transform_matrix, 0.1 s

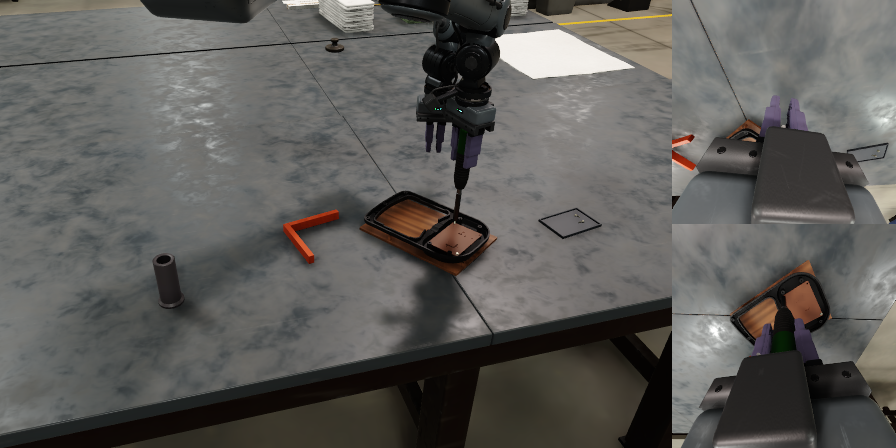R 461 69 183, 0 0 -100, 67 -74 0, 31. L 382 290 92, 0 0 -100, 98 18 0, 14. Base. Camera 471 -1055 758, -20 80 -56, 97 24 0
right matrix: 0.740 0.673 0.005 0.461 0.673 -0.740 0.000 0.069 0.003 0.003 -1.000 0.183; gripper: 0.031
left matrix: -0.176 0.984 0.003 0.382 0.984 0.176 0.000 0.290 -0.001 0.003 -1.000 0.092; gripper: 0.014
base: 0.000 0.000 0.000

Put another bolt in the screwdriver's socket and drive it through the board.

right matrix: 0.740 0.672 0.005 0.460 0.672 -0.740 0.000 0.067 0.003 0.003 -1.000 0.183; gripper: 0.000
left matrix: -0.176 0.984 0.003 0.382 0.984 0.176 -0.001 0.290 -0.001 0.003 -1.000 0.092
